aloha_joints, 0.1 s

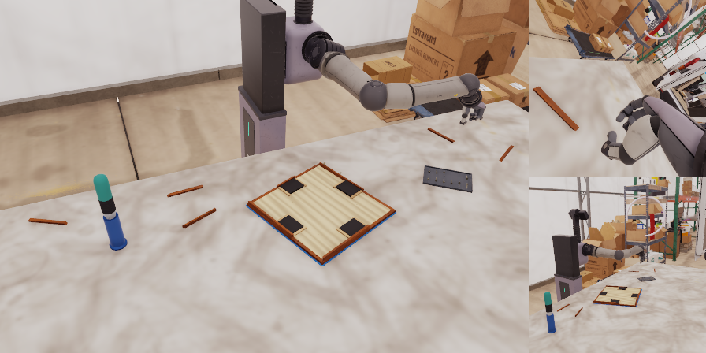R joints 156 94 27 85 -79 -59 -25, 469 -462 94, 0 1 -100, 96 26 0, 11, tips 14 23 90, 15 56 91, 5 37 62, -8 34 55. Torso joints 662. Base. Camera -647 -1492 914, 27 74 -61, 94 -35 0
[2.719, 1.645, 0.478, 1.492, -1.386, -1.025, -0.443, 0.13, 0.014, 0.023, 0.090, 0.015, 0.056, 0.091, 0.005, 0.037, 0.062, -0.008, 0.034, 0.055, 0.662, 0.000, 0.000, 0.000]

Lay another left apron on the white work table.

[2.703, 1.639, 0.451, 1.488, -1.370, -0.984, -0.457, 0.13, 0.014, 0.023, 0.090, 0.015, 0.056, 0.091, 0.005, 0.036, 0.062, -0.008, 0.033, 0.055, 0.662, 0.000, 0.000, 0.000]
